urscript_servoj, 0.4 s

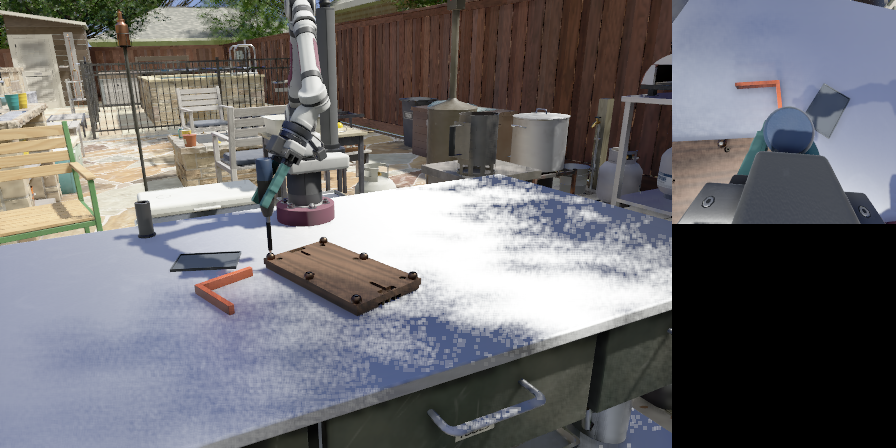R joints 14 18 124 -70 45 103, 329 -213 164, 9 -57 -82, -99 -15 0, 34. Camera 1343 -471 444, -88 37 -31, 40 92 -3
servoj([0.2403, 0.3139, 2.1691, -1.2251, 0.7785, 1.8046])
rq_move(148)

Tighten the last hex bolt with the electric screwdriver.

servoj([0.2386, 0.3158, 2.1716, -1.2280, 0.7767, 1.8123])
rq_move(255)
